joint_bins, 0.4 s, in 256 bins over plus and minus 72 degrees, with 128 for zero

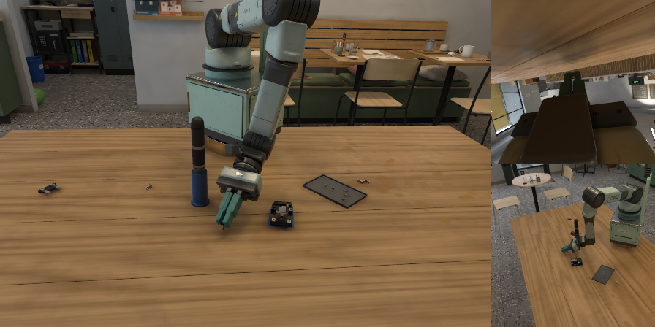R joints -64 70 -10 119 -143 61 15, 386 303 37, 84 24 -49, -27 96 0, 7. Camera 868 742 508, -70 -56 -45, -63 77 3

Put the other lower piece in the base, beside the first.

134 104 131 128 130 71 109 0
